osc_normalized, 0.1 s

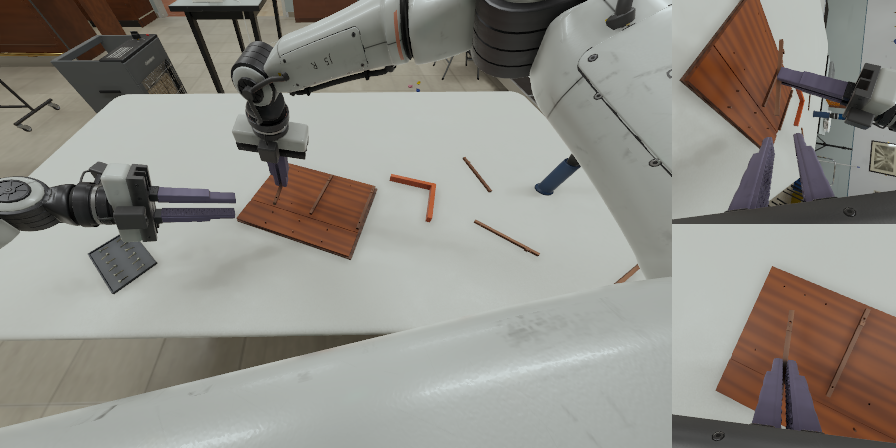R 565 32 95, 23 6 -97, -28 -95 -13, 5. L 462 134 142, 12 -91 -39, 23 -35 91, 26. Base. Head -12 55. Camera 140 -15 485, 56 -12 -82, -21 -98 0

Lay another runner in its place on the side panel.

[0.043, -0.045, -0.028, -0.053, -0.024, -0.089, 1.00, 0.000, 0.000, 0.000, 0.000, 0.000, 0.000, 0.59, 0.000, 0.000, 0.000, 0.000, 0.000]
